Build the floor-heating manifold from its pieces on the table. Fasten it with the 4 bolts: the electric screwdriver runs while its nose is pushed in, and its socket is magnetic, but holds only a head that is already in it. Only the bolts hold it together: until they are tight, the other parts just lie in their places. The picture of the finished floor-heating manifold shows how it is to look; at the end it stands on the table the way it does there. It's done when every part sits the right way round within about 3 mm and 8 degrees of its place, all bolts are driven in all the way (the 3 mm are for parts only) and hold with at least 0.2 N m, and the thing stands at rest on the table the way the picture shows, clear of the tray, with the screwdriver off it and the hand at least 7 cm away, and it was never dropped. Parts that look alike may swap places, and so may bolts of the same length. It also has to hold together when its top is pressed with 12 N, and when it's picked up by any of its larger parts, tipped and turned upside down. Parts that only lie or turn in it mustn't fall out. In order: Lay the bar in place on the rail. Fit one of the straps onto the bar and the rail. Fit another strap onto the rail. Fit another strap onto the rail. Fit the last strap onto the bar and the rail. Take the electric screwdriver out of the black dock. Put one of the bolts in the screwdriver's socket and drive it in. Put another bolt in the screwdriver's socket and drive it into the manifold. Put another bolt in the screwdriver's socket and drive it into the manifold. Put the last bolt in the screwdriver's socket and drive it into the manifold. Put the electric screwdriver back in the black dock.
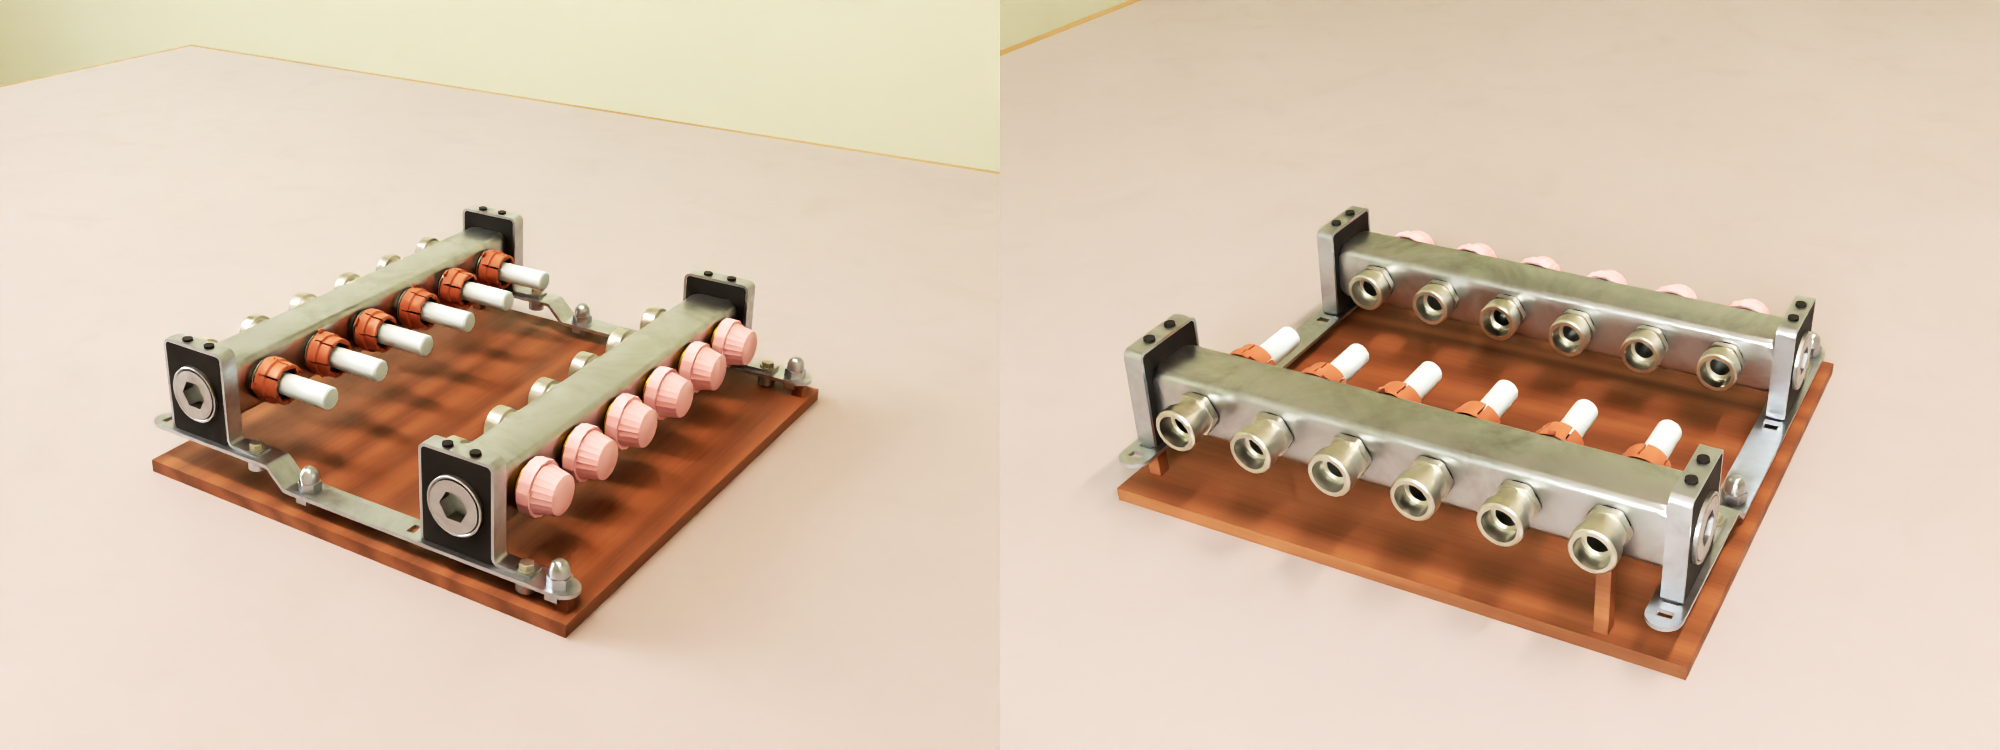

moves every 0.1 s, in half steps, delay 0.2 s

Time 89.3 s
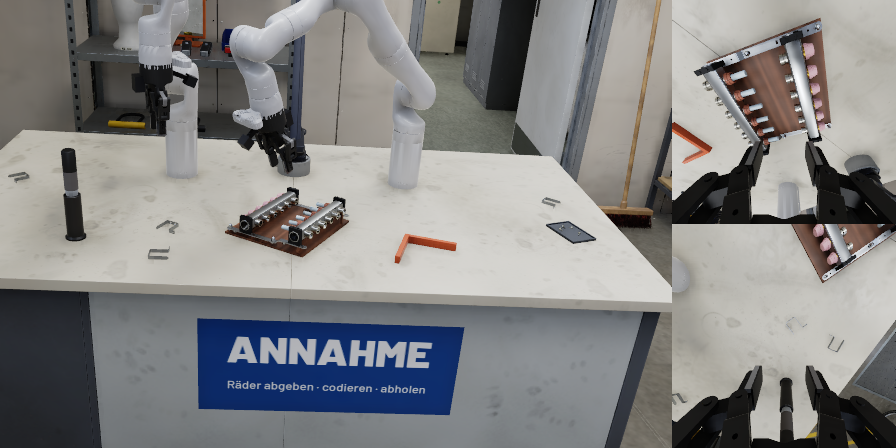C525 R401644665499600501549501413048e395529734 L475658667521596519432500573048e514559702

R506590489497464500500 L518452473486526520500
R506594489500464500500 L518452473486526520500
R507594487500464500500 L518452476488524521500
R508590486497464500500 L517452477489524523500
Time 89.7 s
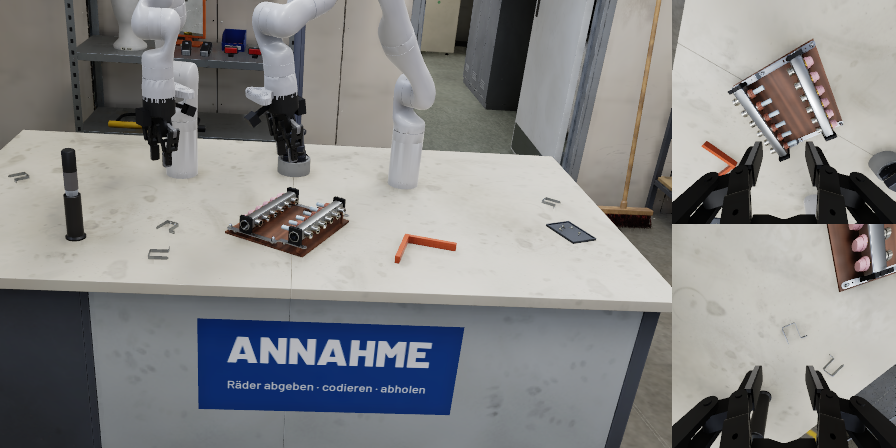C525 R403665662499600500573500432048e393533717 L480648660508600505448500586048e529546710

R508584486497466500500 L518450473489524523500
R508576489500472500500 L517450474492526523500
R507564493500480500500 L517452474493526524500
R504548496497488500500 L518452473495524523500
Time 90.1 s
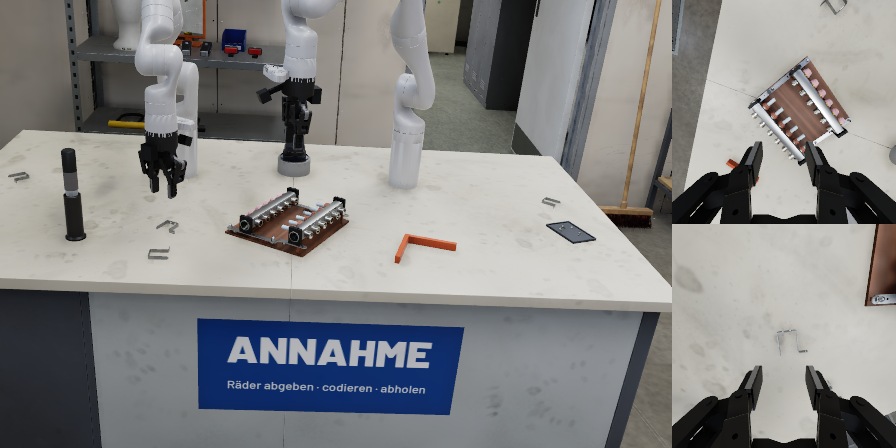C525 R404684659499600500588501452048e391541701 L483637655492600496465501594048e542539715

R501530499 L515452476495524523500
R500516500 L514454477496524524500
L517458477497522523500
L515464479497520520500
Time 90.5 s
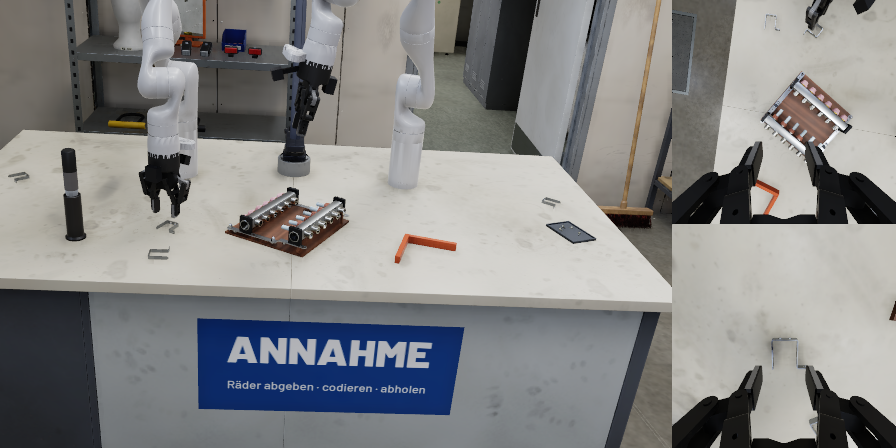C525 R405693658500600499591500459048e392544695 L487627650475597495483500598048e552537716

L511476486500514514500
R499500499 L506486491500508508500
hold
hold
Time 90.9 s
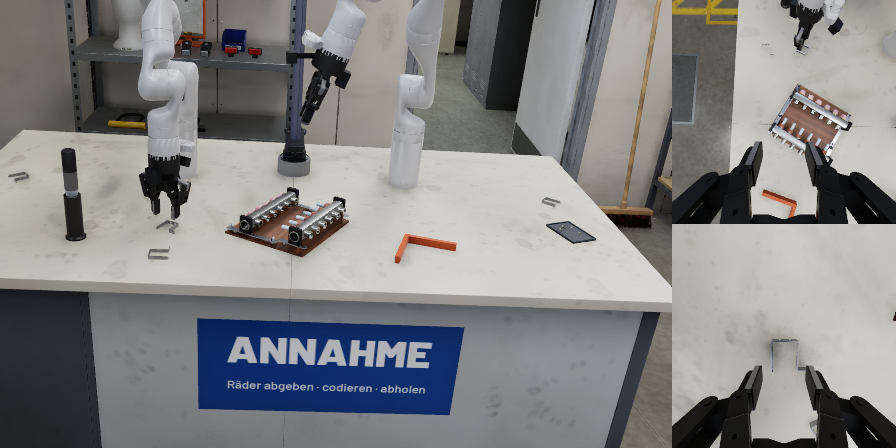C525 R405693658499600499591500459048e392544695 L489621646464593497494501600048e557537715

hold
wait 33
R501504499
R503512500
R503522500501500499500
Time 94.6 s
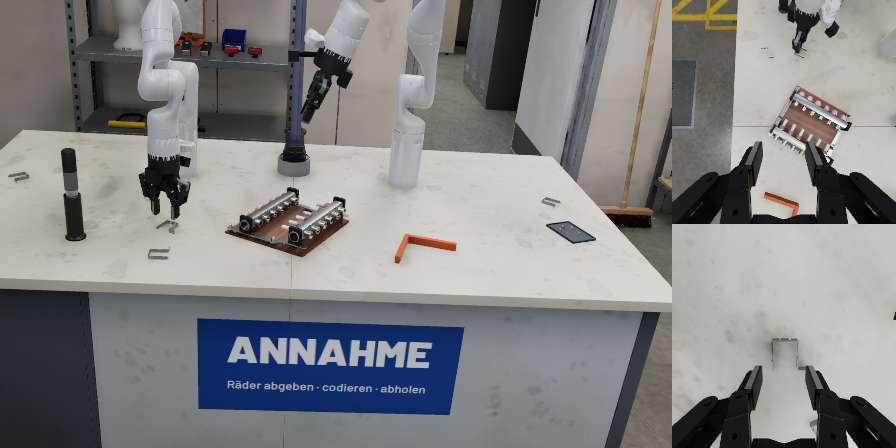C525 R405693658499600499591500459048e392544695 L489620646462593498496501600048e558537715

R500526500
R499526499
R500522500
R501516501
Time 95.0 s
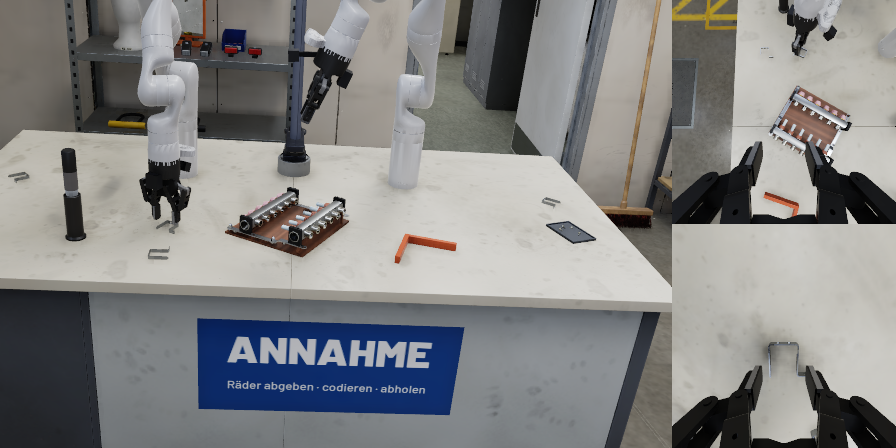C525 R405697658500600500591500459048e392547691 L489620646462593498496501600048e558537715

R501510501
hold
hold
R500500500500500500460
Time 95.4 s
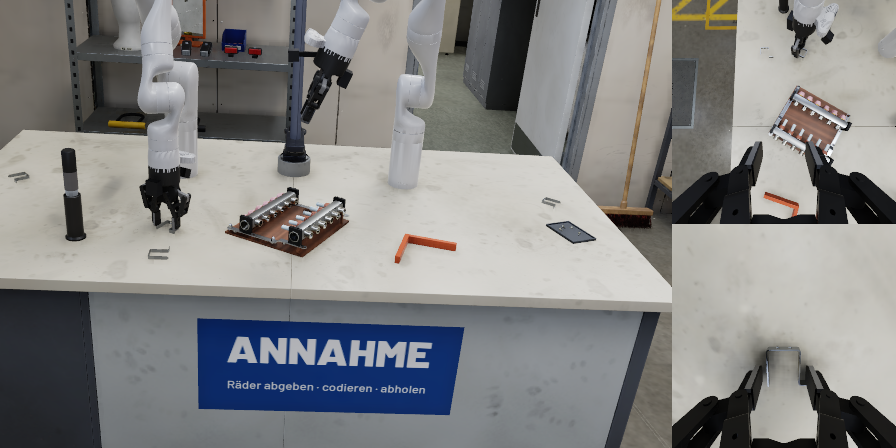C525 R405701658500600500591500459048e392549688 L489620646462593498496501600048e558537715

R500500500500500500460
R500500500500500500460
R500500500500500500460
hold
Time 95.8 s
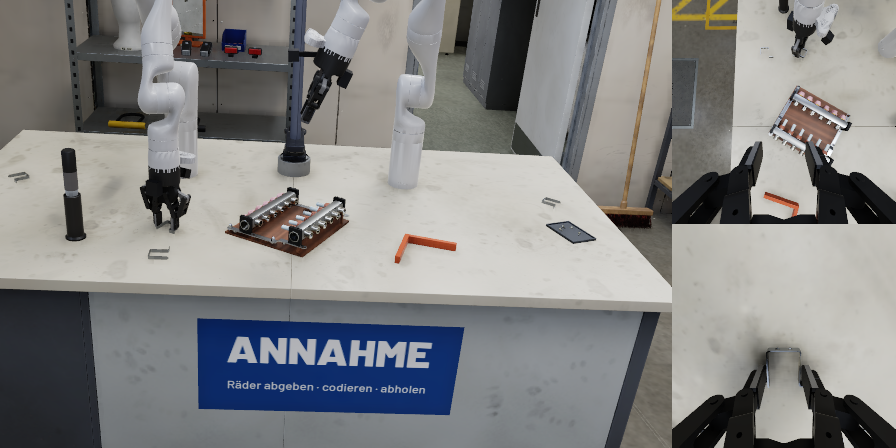C525 R405701658500600500591500459035e392549688 L489620646462593498496501600048e558537715

R500500500
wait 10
R500496500
R500490500
R501480499
R503468500
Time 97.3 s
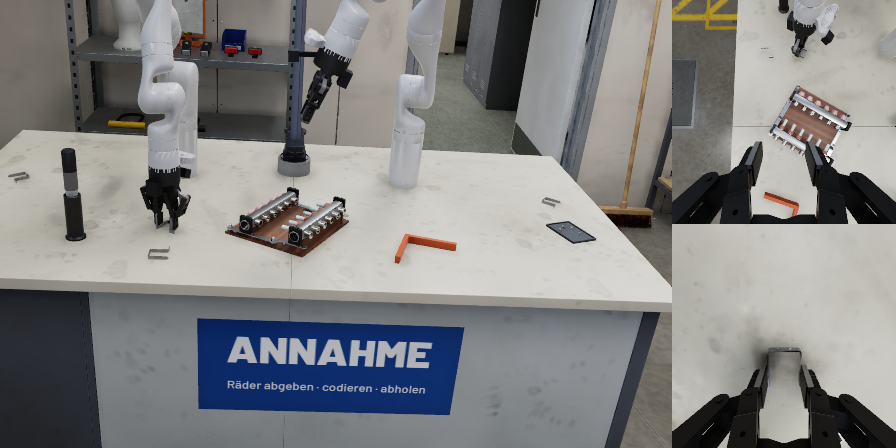C525 R405700658500600500591500459035e392548689 L489620646462593498496501600048e558537715

R506456500501502499500
R510450498504504499500e496476535
R518452496510508496500
R531456494515514493500
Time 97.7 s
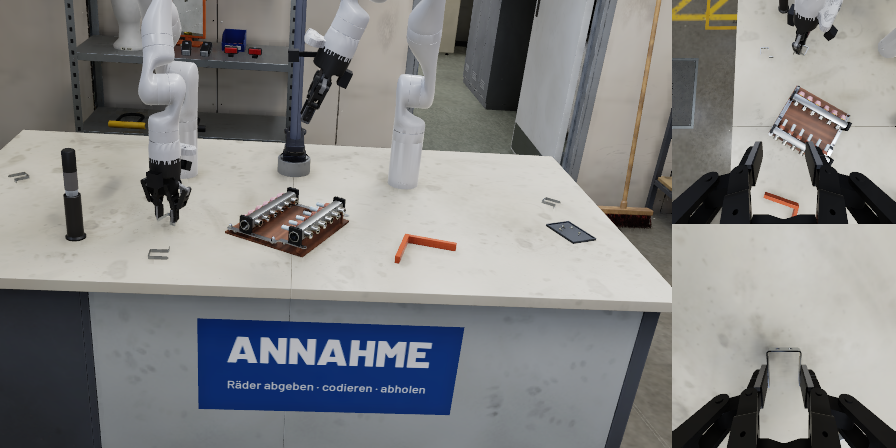C525 R406694658500600500591500458035e391545693 L489620646462593498496501600048e558537715

R541458492520520488500
R549460492521522487500
R551462494522524486500
R554464494524524484500
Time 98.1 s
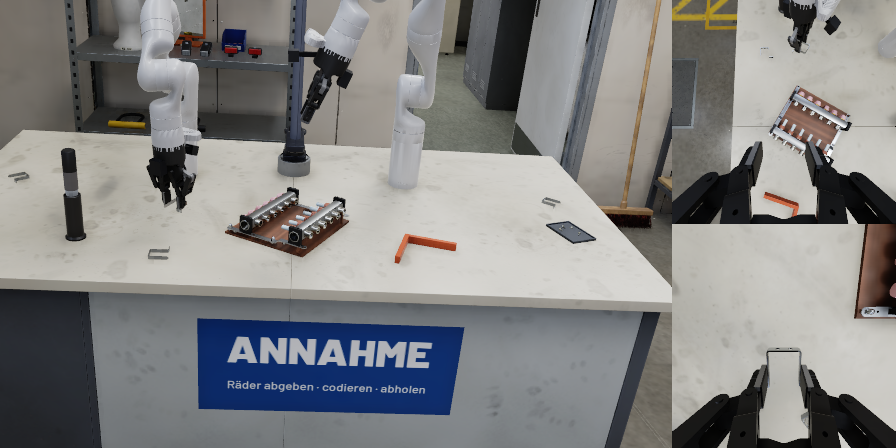C525 R412684657506600508587499450035e390543696 L489620646462593498496501600048e558537715

R554462491522526483500
R555460492522524483500
R555460492521524481500
R554462491520524480500e490514482
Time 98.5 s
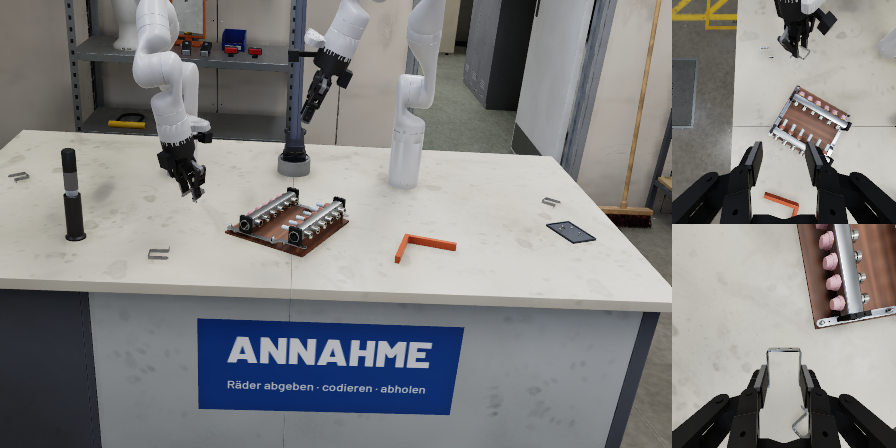C525 R423676655518596521576500435035e388546693 L489620646462593498496501600048e558537715

R552460489518526479500
R551460491518526479500
R551460491517526477500
R552460492517524477500
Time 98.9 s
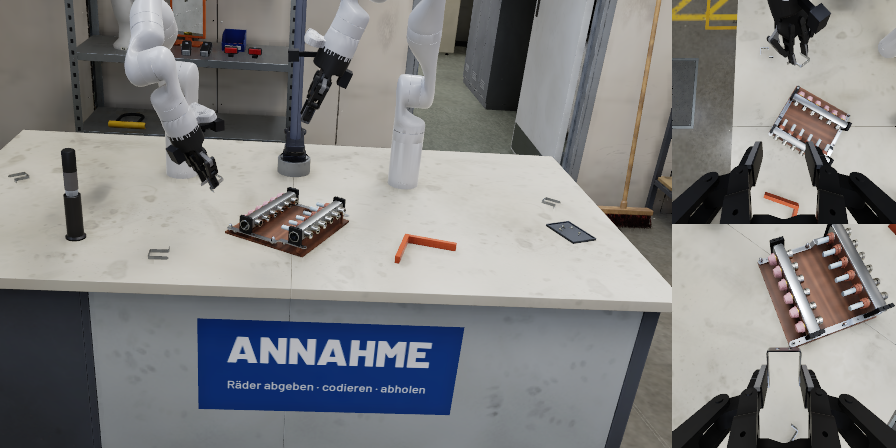C525 R436666653537588529562500422035e386549689 L489620646462593498496501600048e558537715

R552460489515524476500
R554462494514524474500
R552460492512524476500
R552458492512524476500
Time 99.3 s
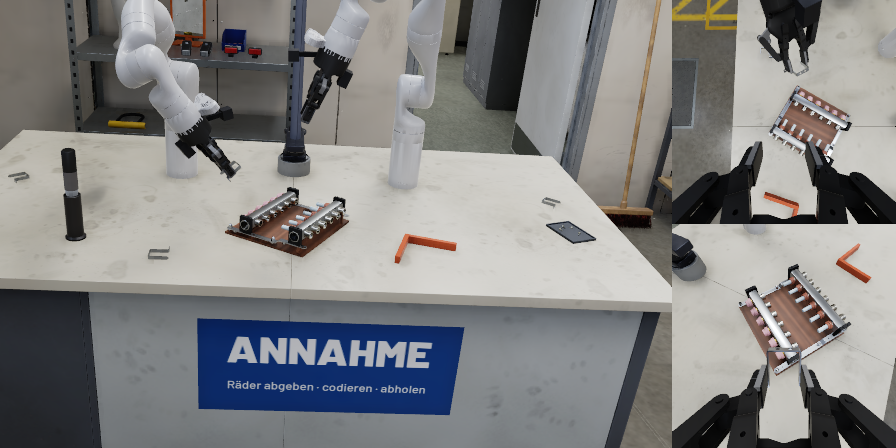C525 R445658652554579531549500413035e383550688 L489620646462593498496501600048e558537715

R549458490510526476500
R549460490508526474500
R551460488507526473500
R552460489507526473500
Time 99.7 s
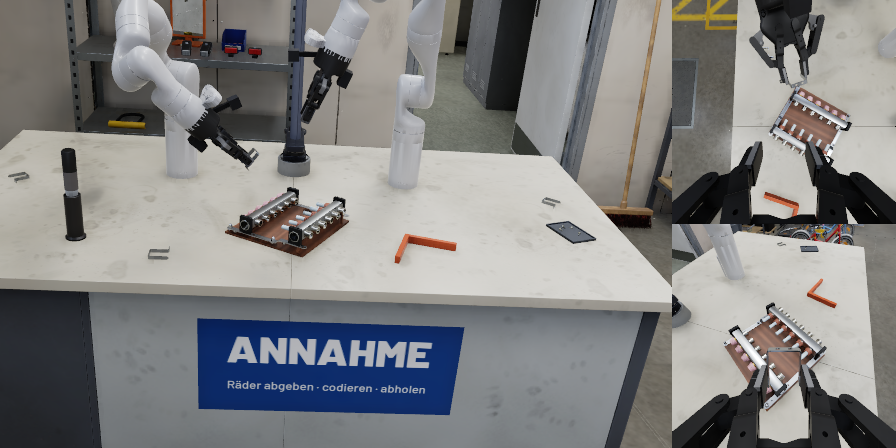C525 R457650650571566526533501406035e379550689 L489620646462593498496501600048e558537715

R552460489505524474500e483498509
R554460488503524475500
R551468488503522477500
R549482492503516483500
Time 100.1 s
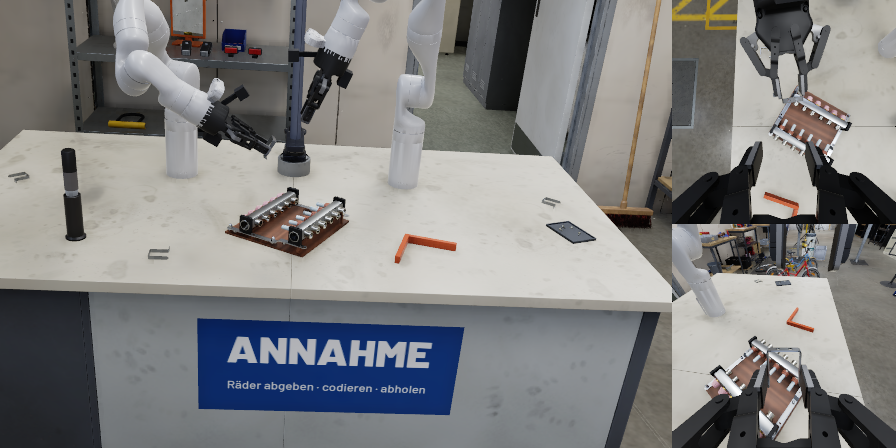C525 R468641648585550515516501401035e374550690 L489620646462593498496501600048e558537715

R544496498501510490500
R533504501
R520506503500502497500
hold
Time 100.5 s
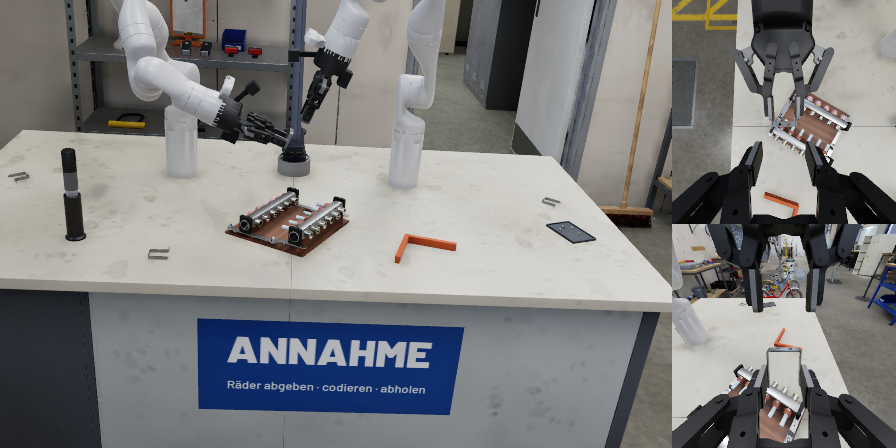C525 R478636645592539505505501400035e373551689 L489620646462593498496501600048e558537715

hold
hold
R500500500
hold
hold
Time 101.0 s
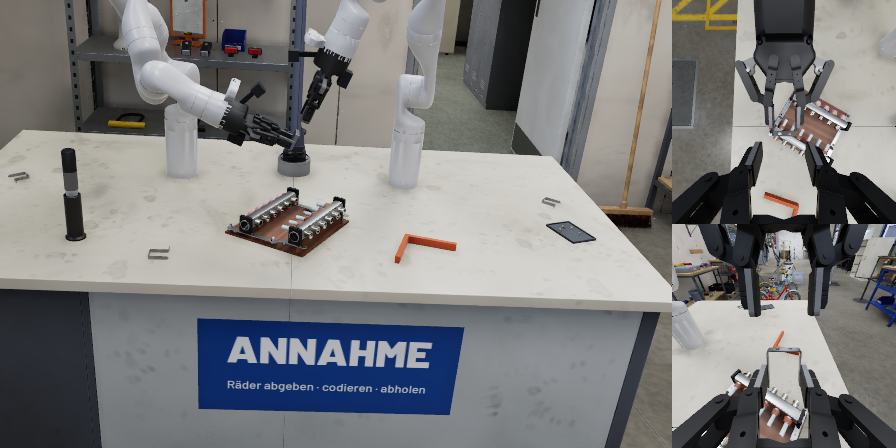C525 R481637646592538504504501400035e373552688 L489620646462593498496501600048e558537715

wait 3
L499506499
L496514499501500501500
L492526500
L489536500501500501500
L484540502
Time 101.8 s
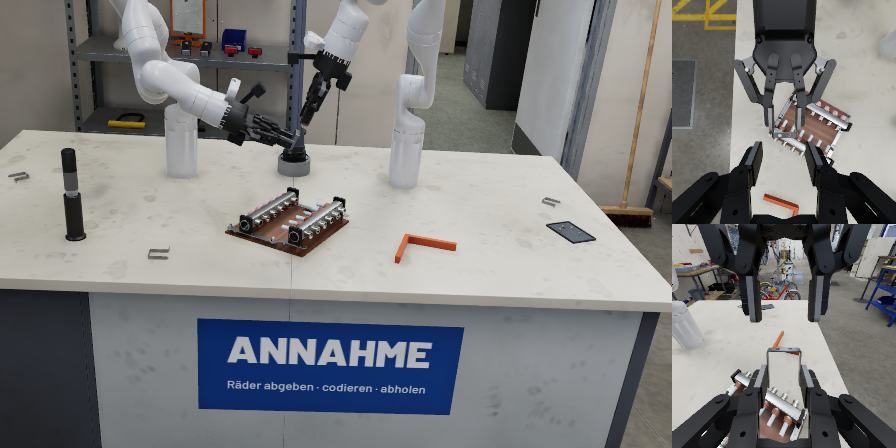C525 R481637646592538504504501400035e373552688 L489622646462592498496500600048e558537714

L484536502
L487522502
L494512500
L499506499
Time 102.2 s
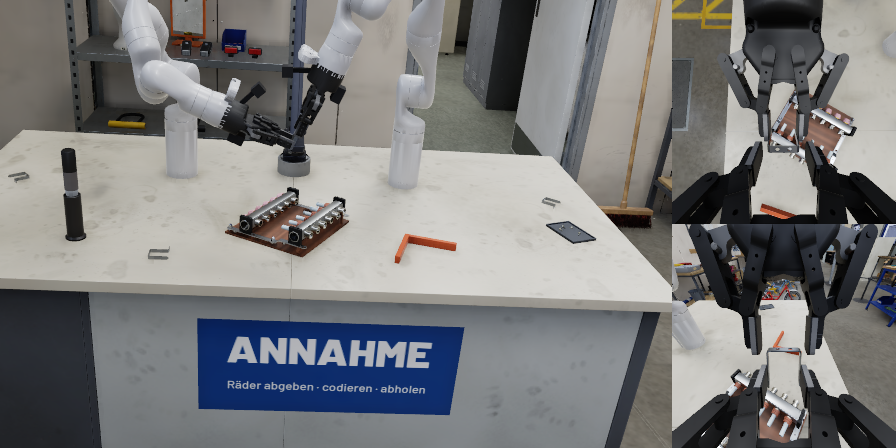C525 R481637646592538504504501400035e373552688 L486630646461592499496499600048e557538712

hold
hold
L500500500500500500460
L500500500500500500460
L500500500500500500460
